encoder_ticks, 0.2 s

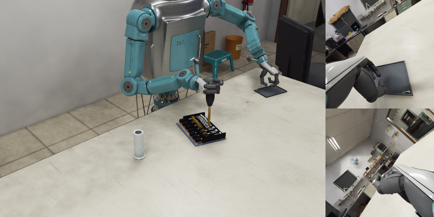R joints 9 16 -21 119 -52 -38 151, 564 -189 219, 86 50 8, 50 -87 3, 0, tips 36 63 103, 19 34 72, 5 33 71. L joints 21 69 -42 121 20 -55 81, 453 330 19, 8 -16 -98, -95 -30 -3, 3, tips 18 -34 107, 18 -60 108, 6 -43 74. Torso joints 261. Base. Camera 1350 -1232 823, -65 58 -48, 67 75 0
2153,2226,1812,3403,1454,1614,3765,0,36,63,103,19,34,72,5,33,71,2290,2836,1567,3429,2272,1421,2970,3,18,-34,107,18,-60,108,6,-43,74,261,0,0,2048

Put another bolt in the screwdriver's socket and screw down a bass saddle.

2146,2232,1813,3413,1461,1610,3760,0,34,65,101,22,45,56,6,43,56,2290,2836,1567,3429,2271,1421,2970,2,18,-34,107,18,-60,108,6,-43,73,261,0,0,2048
